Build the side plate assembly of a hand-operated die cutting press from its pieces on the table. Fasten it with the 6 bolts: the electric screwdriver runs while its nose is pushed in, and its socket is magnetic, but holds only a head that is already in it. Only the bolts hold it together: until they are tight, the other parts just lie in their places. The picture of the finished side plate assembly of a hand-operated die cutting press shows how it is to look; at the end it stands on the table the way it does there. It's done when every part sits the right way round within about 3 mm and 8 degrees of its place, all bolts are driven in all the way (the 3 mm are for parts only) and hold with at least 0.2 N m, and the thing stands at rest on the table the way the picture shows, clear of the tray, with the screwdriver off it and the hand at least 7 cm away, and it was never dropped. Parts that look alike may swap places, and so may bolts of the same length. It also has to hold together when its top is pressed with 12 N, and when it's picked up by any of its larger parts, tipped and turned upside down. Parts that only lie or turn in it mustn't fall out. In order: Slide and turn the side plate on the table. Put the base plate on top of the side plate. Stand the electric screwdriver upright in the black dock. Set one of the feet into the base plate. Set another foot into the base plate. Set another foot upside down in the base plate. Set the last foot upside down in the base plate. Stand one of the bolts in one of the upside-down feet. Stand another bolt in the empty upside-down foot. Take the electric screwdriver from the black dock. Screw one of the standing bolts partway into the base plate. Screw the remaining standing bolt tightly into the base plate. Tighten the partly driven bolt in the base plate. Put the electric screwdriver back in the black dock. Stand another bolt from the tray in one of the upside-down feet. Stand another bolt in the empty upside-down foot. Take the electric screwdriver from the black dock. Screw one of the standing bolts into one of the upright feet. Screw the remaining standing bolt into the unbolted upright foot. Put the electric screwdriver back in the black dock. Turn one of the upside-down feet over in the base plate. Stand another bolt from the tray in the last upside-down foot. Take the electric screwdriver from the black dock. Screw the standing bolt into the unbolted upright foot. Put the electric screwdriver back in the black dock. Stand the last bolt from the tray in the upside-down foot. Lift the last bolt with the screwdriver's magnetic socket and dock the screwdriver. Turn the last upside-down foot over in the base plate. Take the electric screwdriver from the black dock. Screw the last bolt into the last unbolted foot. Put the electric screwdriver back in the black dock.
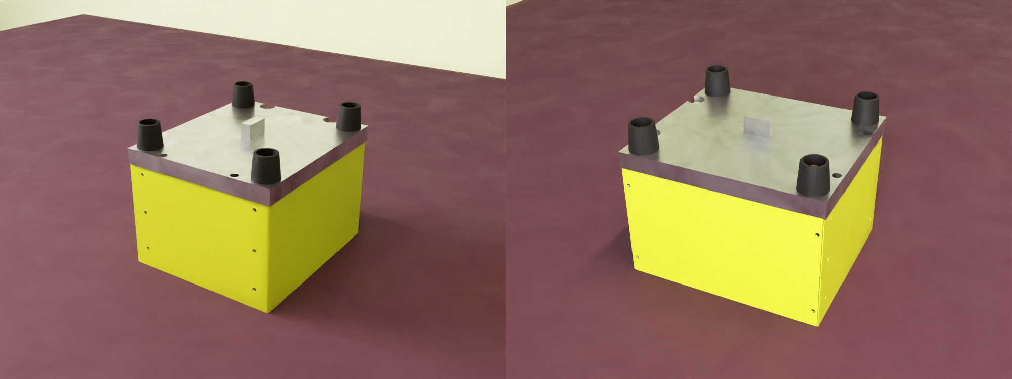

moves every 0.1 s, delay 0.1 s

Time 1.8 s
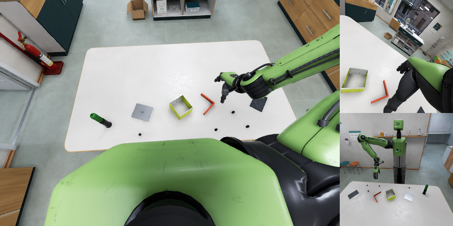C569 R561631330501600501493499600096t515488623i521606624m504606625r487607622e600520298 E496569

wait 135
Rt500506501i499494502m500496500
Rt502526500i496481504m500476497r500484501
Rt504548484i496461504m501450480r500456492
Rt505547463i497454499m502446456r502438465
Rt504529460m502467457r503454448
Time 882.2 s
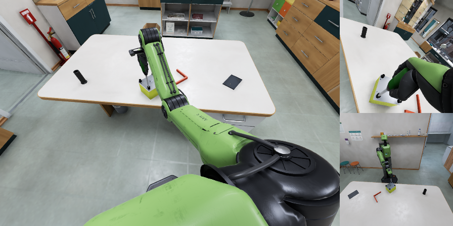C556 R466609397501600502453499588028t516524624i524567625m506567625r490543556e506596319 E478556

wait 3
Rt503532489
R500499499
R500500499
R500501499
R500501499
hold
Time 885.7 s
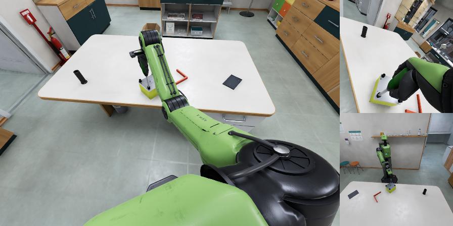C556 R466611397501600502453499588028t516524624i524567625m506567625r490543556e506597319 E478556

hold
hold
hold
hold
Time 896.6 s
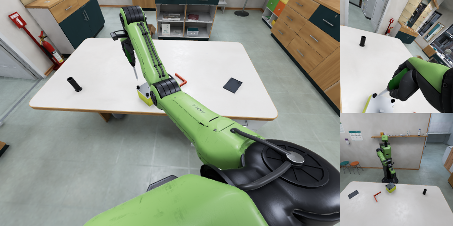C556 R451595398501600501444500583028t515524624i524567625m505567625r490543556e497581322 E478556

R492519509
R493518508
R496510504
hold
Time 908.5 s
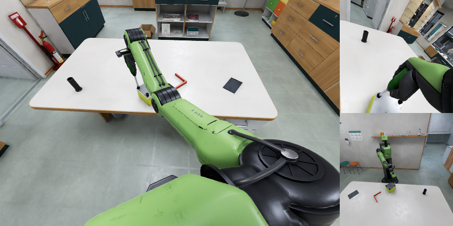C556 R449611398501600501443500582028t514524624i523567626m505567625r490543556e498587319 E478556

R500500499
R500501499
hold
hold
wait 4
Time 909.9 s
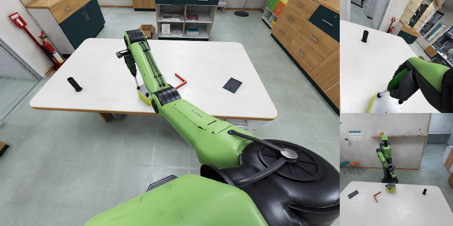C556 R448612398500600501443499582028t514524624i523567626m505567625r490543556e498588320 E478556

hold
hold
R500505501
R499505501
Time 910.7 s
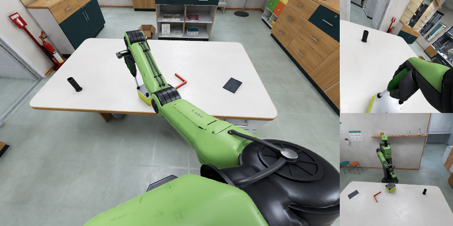C556 R448613399500600501442499582028t514524624i523567626m505567625r490543556e497588320 E478556

hold
R500505499
R501505499
hold
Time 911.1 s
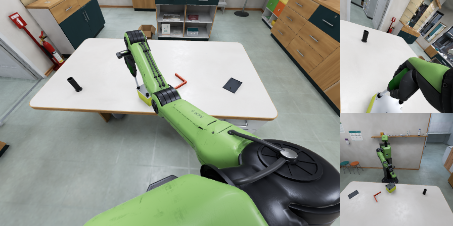C556 R448613398500600501442499582028t514524624i523567626m505567625r490543556e497588320 E478556

hold
hold
R501504500
hold
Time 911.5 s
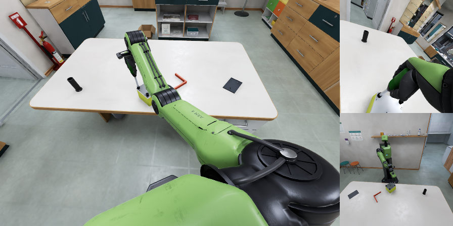C556 R448613398500600502442499582028t514524624i523567626m505567625r490543556e498589319 E478556

R500505500
hold
R500504500
R500502500
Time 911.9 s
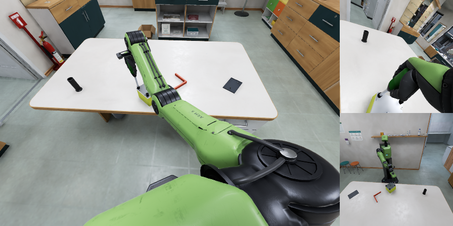C556 R448613398500600502442499582028t514524624i523567626m505567625r490543556e498589319 E478556

R500499500
R500499500
R500500500
hold
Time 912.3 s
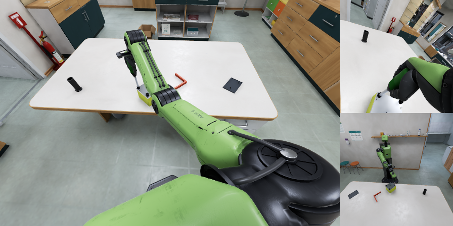C556 R448612398500600501442499582028t514524624i523567626m505567625r490543556e498588319 E478556

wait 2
Rt504532488
R500503500
R500506500
hold
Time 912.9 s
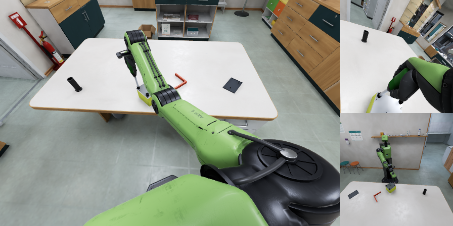C556 R448613398500600501442499582028t514524624i523567626m505567625r490543556e498588319 E478556

R500505500
R500505500
hold
hold
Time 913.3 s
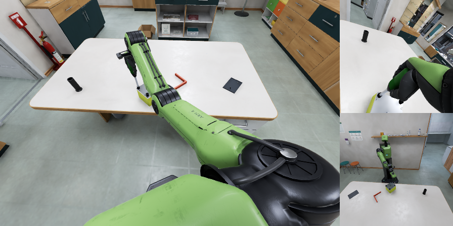C556 R448613398500600502442499582028t514524624i523567626m505567625r490543556e498589319 E478556

R500505500
hold
R500506500
hold
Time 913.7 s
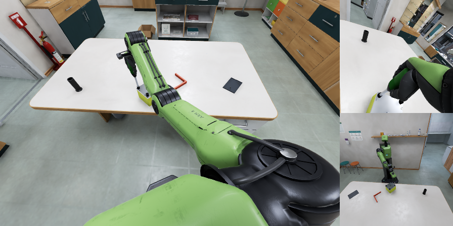C556 R448613398500600502442499582028t514524624i523567626m505567625r490543556e498589319 E478556

hold
hold
R500506500
hold
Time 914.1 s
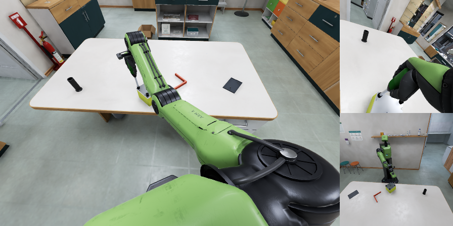C556 R448613398500600502442499582028t514524624i523567626m505567625r490543556e498589319 E478556

hold
R500506500
hold
R500507499
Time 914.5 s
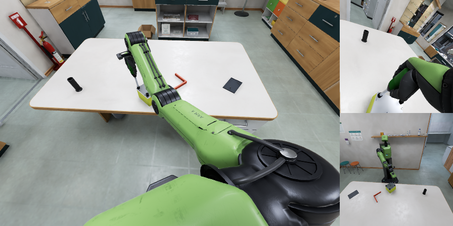C556 R448614399500600502442499582028t514524624i523567626m505567625r490543556e498589319 E478556

hold
R500506500
R500506500
hold
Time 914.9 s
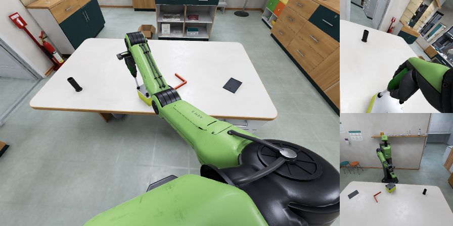C556 R448614398500600502442499582028t514524624i523567626m505567625r490543556e498589319 E478556

hold
R500507500
hold
hold
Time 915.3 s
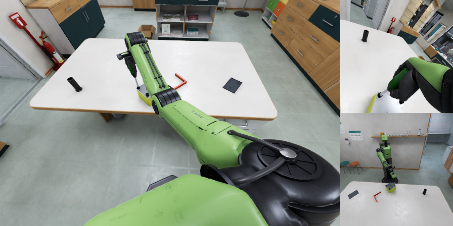C556 R448614399500600502442499582028t514524624i523567626m505567625r490543556e498589319 E478556

R500507500
hold
hold
R500507500t505532488
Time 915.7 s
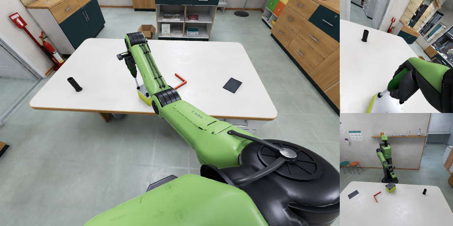C556 R448614399500600502442499582028t514524624i523567626m505567625r490543556e498589319 E478556

hold
Rm500486494
R500507499
hold
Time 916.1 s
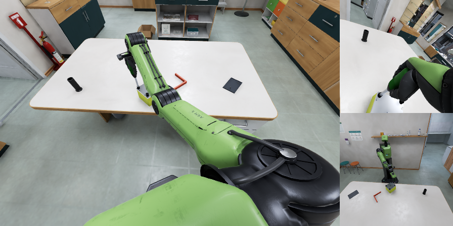C556 R448614399500600502442499582028t515524624i523567626m505566625r490543556e498589319 E478556

Rt503532489
R500507500
hold
hold
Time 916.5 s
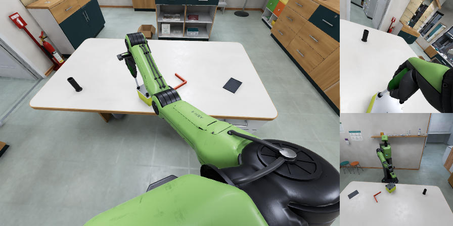C556 R448614399500600502442499582028t513524624i523567625m505567625r490543556e498589319 E478556

Rt509532489
Rt514533489i498486495
Ri498485495
R502507502
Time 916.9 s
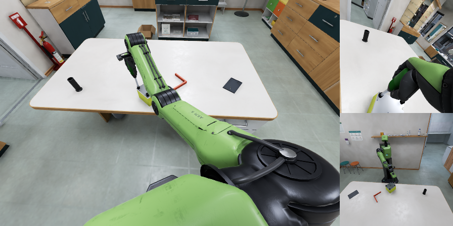C556 R448615398500600502442499582028t514523624i524566625m505566624r490543556e497589319 E478556

Rt506533488m500487495
R500507500t505533488
hold
hold
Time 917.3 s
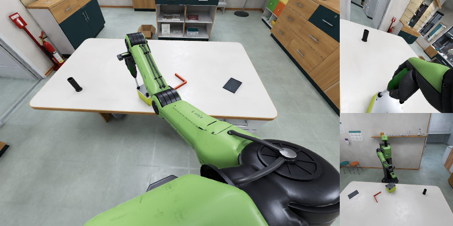C556 R448615399500600502442499582028t515523624i524566625m505566624r490543556e498589319 E478556

R500508500
Rt504533488
hold
hold
